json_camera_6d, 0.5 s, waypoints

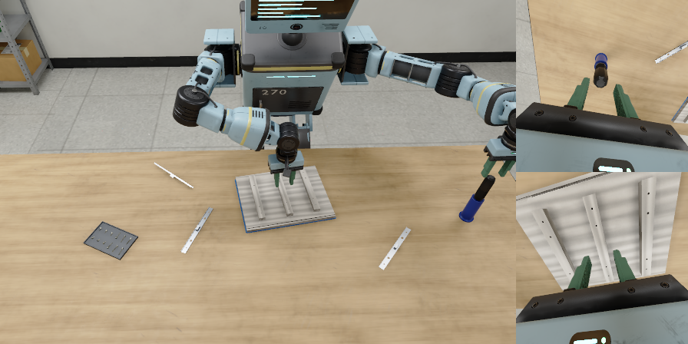R 91 34 1378, -1 69 72, -98 14 -14, 41. L 723 1 1215, -1 68 73, -100 3 -4, 44. Base. Camera 1871, 0 -68 -73
{"right": {"position": [0.091, 0.034, 1.378], "rotation": [0.199, 0.711, -0.674, -0.980, 0.140, -0.142], "gripper": 0.041}, "left": {"position": [0.723, 0.001, 1.215], "rotation": [0.046, 0.729, -0.683, -0.999, 0.029, -0.037], "gripper": 0.044}, "base": [0.000, 0.000, 0.000]}

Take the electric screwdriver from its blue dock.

{"right": {"position": [0.091, 0.035, 1.378], "rotation": [0.199, 0.711, -0.674, -0.980, 0.140, -0.143], "gripper": 0.041}, "left": {"position": [0.725, 0.061, 1.277], "rotation": [0.101, 0.723, -0.684, -0.995, 0.069, -0.073], "gripper": 0.042}, "base": [0.000, 0.000, 0.000]}
